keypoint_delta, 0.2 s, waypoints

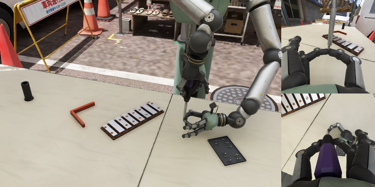R 198 587 891, -5 99 12, 89 -1 45, 21, tips 0 -21 144, 23 77 145, 0 18 145, -23 78 145. L 192 733 891, -100 0 -1, -1 -1 100, 0, tips 0 9 128, 23 -78 145, 0 -5 131, -23 -77 145. Base. Camera 808, 0 56 83, 100 -1 0

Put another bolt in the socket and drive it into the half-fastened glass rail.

R499504500515500506489500493t500524489i500500500m500465481r500500500 L500500500t500496497i500500500m500503498r500500500
